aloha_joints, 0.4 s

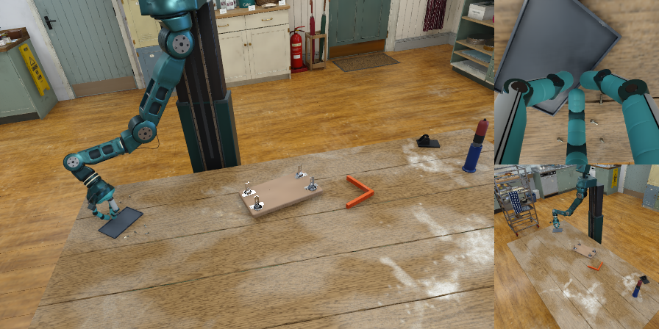R joints 56 30 58 34 -110 61, 369 -317 36, 0 0 -100, -35 -94 0, 10, tips 0 -13 153, 12 7 152, -11 7 152. Torso joints 715. Base. Camera 1261 400 870, -81 -14 -56, -10 99 -11
[0.970, 0.529, 1.009, 0.593, -1.921, 1.058, 0.07, 0.000, -0.013, 0.153, 0.012, 0.007, 0.152, -0.011, 0.007, 0.152, 0.715, 0.000, 0.000, 0.000]

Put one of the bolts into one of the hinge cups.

[0.896, 0.520, 1.026, 0.597, -1.923, 1.069, 0.07, 0.000, -0.014, 0.153, 0.012, 0.007, 0.152, -0.012, 0.007, 0.152, 0.715, 0.015, 0.000, -0.023]
